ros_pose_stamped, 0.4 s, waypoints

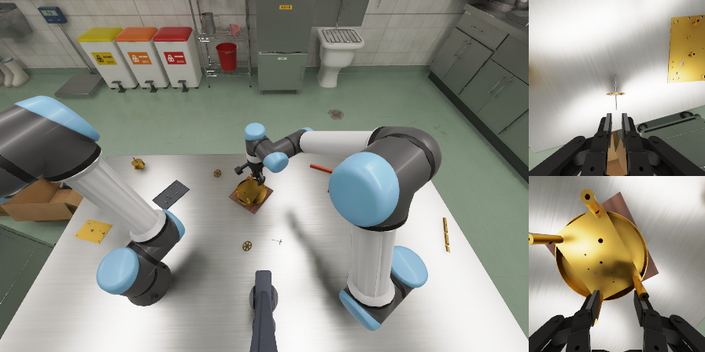R 480 24 80, 0 0 -100, 91 41 0, 48. L 438 778 104, 0 -2 -100, -95 32 0, 14. Camera -86 -1 856, 60 -1 -80, -2 -100 0
right_pose: {position: {x: 0.4800, y: 0.0240, z: 0.0796}, orientation: {x: 0.545, y: 0.838, z: 0.000, w: 0.001}}
right_gripper: {position: 0.0482}
left_pose: {position: {x: 0.4376, y: 0.7778, z: 0.1042}, orientation: {x: 0.585, y: -0.811, z: 0.006, w: 0.006}}
left_gripper: {position: 0.0142}

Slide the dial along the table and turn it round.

right_pose: {position: {x: 0.4859, y: 0.0352, z: 0.0796}, orientation: {x: 0.421, y: 0.907, z: 0.000, w: 0.000}}
right_gripper: {position: 0.0483}
left_pose: {position: {x: 0.4375, y: 0.7780, z: 0.1042}, orientation: {x: 0.585, y: -0.811, z: 0.006, w: 0.006}}
